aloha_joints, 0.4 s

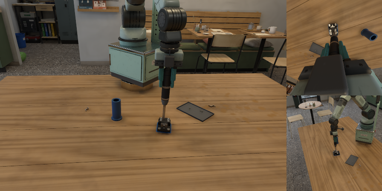R joints -50 36 9 105 -8 39 27, 261 367 203, -1 0 -100, 59 -81 0, 31. Camera 868 742 508, -70 -55 -45, -63 77 3
[-0.872, 0.629, 0.156, 1.840, -0.143, 0.686, 0.478, 0.33]

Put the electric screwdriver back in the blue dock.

[-0.863, 0.620, 0.161, 1.847, -0.138, 0.684, 0.470, 0.00]
